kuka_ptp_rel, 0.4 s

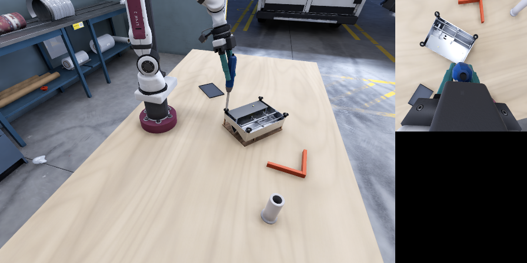R joints -23 -8 128 -34 54 41, 305 70 249, 33 -12 -94, -33 -94 0, 29. Camera 400 -648 591, -23 71 -66, 95 30 0

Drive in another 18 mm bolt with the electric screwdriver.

PTP_REL {A1 1.09, A2 0.45, A3 -0.71, A4 1.23, A5 0.35, A6 -2.08}
GRIP(0.4)
